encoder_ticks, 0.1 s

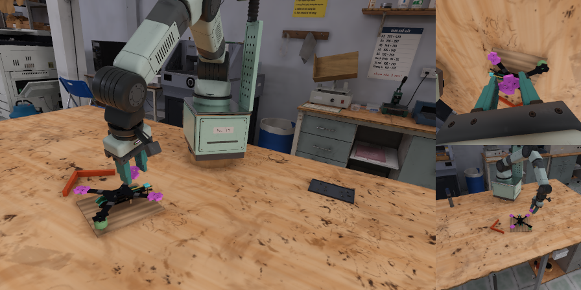R joints -67 54 -17 82 7 62 96, 303 373 918, -6 -32 -95, 71 65 -26, 41. Camera 286 953 1220, -29 -88 -37, -96 29 7
1286,2662,1851,2984,2124,2757,3146,41

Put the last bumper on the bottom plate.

1330,2754,1836,2842,2158,2818,3210,31
